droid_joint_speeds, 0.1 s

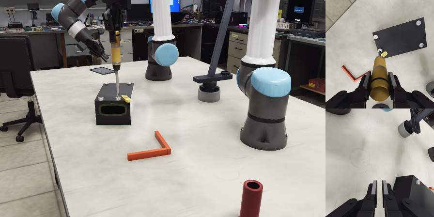R joints -12 5 112 74 73 -32, 398 -281 173, -58 41 -70, -5 84 54, 9. L joints 24 0 94 94 90 -16, 455 100 324, 0 0 -100, -64 -77 0, 30. Camera 755 1112 471, -40 -84 -36, -91 42 1

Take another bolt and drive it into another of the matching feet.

[-0.48, -0.43, 0.39, 0.31, 0.41, -1.15, 0.89, 0.00, 0.00, 0.00, 0.00, 0.00, 0.00, 1.00]
